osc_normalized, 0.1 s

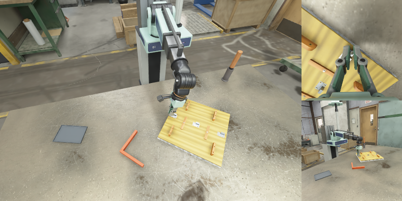R 641 -115 39, 1 -18 -98, -100 4 -1, 7. Base. Camera 1029 -334 670, -61 16 -77, 26 96 -1

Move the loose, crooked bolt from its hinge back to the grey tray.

[0.000, 0.003, 0.003, -0.030, -0.008, 0.000, 0.85, 0.000, 0.000, 0.000]
